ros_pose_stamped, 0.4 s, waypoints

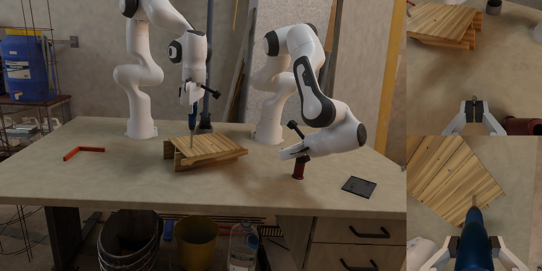R 465 -62 266, -1 -1 -100, 96 -26 0, 37. L 532 304 129, -65 -57 -51, -67 74 1, 2. Camera 1473 -35 515, -94 2 -33, 0 100 5
right_pose: {position: {x: 0.4646, y: -0.0621, z: 0.2656}, orientation: {x: 0.795, y: 0.607, z: -0.004, w: 0.000}}
right_gripper: {position: 0.0369}
left_pose: {position: {x: 0.5317, y: 0.3039, z: 0.1292}, orientation: {x: 0.312, y: -0.810, z: 0.174, w: 0.465}}
left_gripper: {position: 0.0017}

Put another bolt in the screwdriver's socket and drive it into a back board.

right_pose: {position: {x: 0.4646, y: -0.0622, z: 0.2605}, orientation: {x: 0.795, y: 0.607, z: 0.001, w: 0.001}}
right_gripper: {position: 0.0269}
left_pose: {position: {x: 0.5231, y: 0.2551, z: 0.1357}, orientation: {x: 0.477, y: -0.672, z: 0.329, w: 0.462}}
left_gripper: {position: 0.0004}
